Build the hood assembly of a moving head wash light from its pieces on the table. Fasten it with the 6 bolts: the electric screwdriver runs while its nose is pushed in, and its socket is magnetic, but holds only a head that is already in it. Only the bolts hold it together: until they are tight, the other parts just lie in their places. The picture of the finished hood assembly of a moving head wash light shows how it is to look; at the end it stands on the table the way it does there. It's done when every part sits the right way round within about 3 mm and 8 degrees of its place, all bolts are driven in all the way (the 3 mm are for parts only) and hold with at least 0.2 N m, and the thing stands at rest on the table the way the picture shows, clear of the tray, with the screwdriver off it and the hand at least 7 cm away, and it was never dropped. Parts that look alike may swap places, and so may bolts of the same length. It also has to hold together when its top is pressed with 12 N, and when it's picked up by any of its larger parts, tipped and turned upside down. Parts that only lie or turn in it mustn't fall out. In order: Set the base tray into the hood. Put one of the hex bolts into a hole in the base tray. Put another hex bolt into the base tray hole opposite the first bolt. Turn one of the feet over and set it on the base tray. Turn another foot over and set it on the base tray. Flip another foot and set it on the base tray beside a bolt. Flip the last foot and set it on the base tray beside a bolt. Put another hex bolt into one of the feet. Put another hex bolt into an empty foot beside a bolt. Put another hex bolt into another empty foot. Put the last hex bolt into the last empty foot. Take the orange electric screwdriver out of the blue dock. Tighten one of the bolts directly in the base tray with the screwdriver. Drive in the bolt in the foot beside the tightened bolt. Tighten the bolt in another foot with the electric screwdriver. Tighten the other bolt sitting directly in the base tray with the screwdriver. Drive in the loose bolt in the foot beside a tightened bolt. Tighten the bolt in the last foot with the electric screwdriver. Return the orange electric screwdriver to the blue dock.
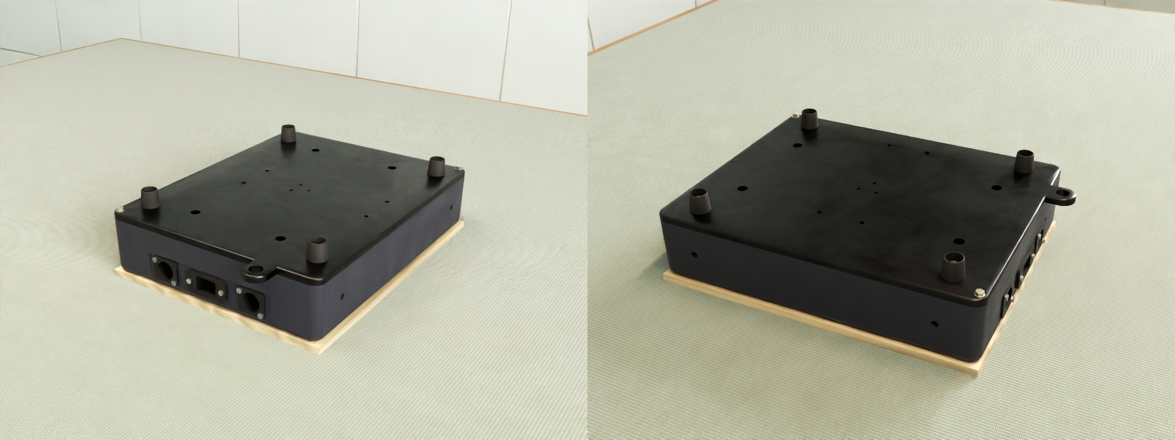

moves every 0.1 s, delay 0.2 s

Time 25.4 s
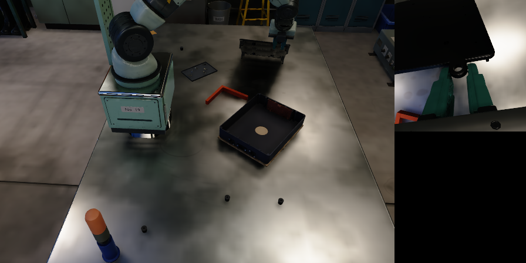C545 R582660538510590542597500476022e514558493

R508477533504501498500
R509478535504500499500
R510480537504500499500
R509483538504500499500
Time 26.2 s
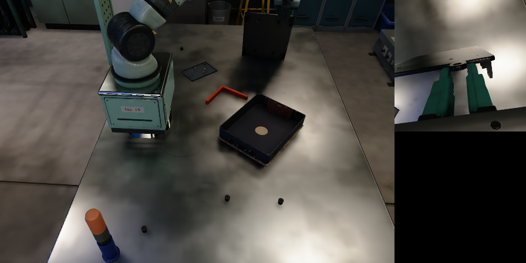C545 R590644569513586549597499476021e514567506

R507496528504500499500
R505497520
R503498514
R502498507
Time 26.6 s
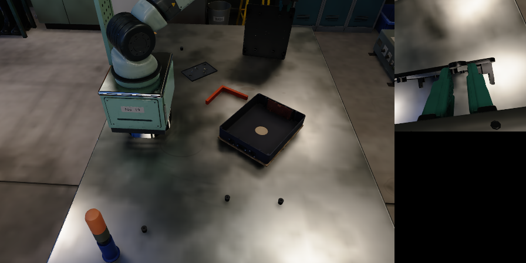C545 R593642583514584553597500476022e516577512

R501499502
hold
hold
hold
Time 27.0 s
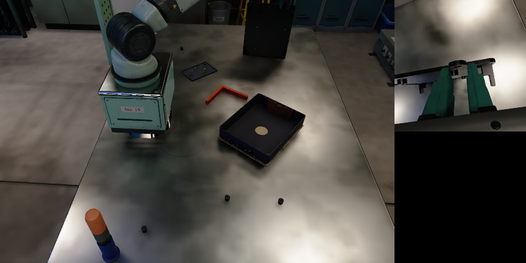C545 R594642585514584553597499476021e517580513

R500499500501500500500
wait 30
R499498500
R497497500500500499500
R493495501500500497500
R486491502499500494500
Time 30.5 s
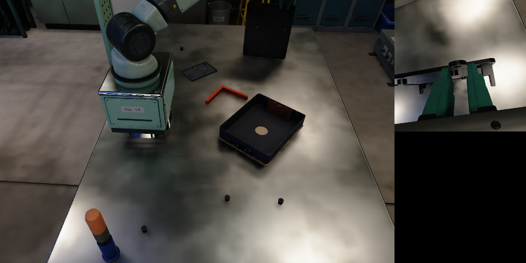C545 R594642585514583554597499476021e517579513

R479488504498500491500
R472486506498500489500
R469485507497499489500
R468483508497499489500
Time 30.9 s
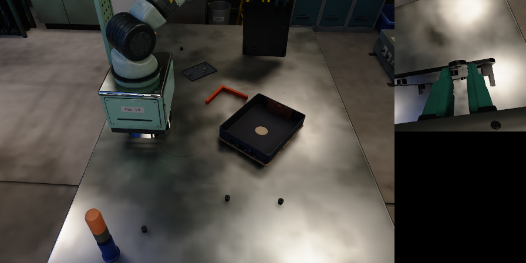C545 R587639587524582551596487475021e505564514

R472480507498500490500
R481473505499500492500
R491467501499501495500
R496462493500502497500
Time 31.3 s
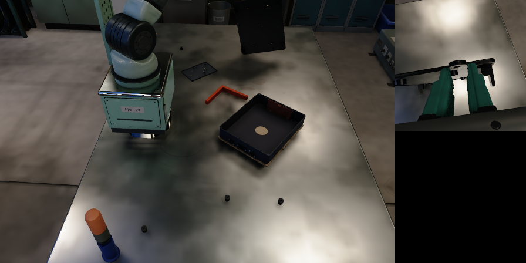C545 R574631590538579548592469477021e491552516

R498460486501503498500
R505467472500504499500
R510477463500505500500
R515487457500506500500
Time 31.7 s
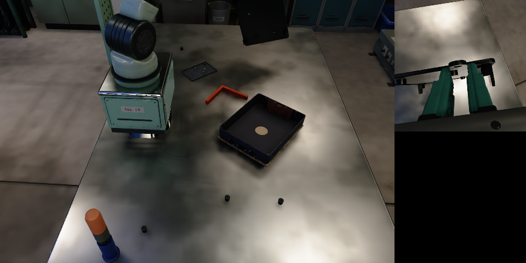C545 R572617587542578546590466475021e485547513

R517492455501506499500
R517496455501506499500
R515497454500506500500
R511498453500506500500
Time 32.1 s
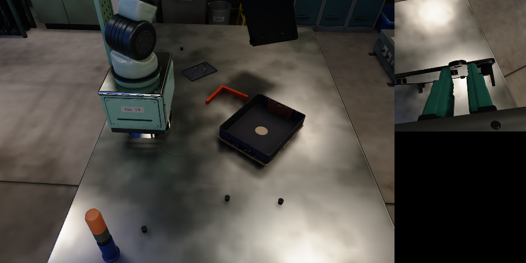C545 R579611567547577542587465466021e484539503

R507498455500507500500
R505498454501507500500
R503497452501507500500
R500497452500507500500
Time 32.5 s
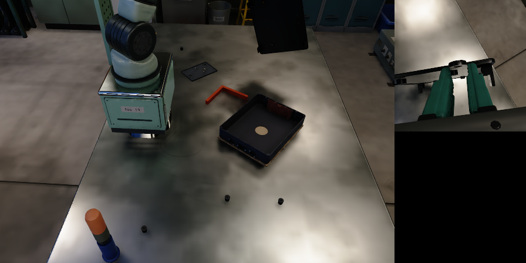C545 R583611549550578537584465459021e483536496

R497497453500506501500
R495499454500506500500
R493499454500507499500
R490499453501506500500
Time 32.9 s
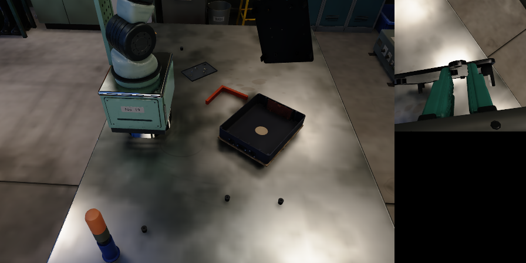C545 R583610525554578532579466450021e479531485

R490498451501505501500
R491499453501505501500
R492500457501504500500
R493502464502503501500
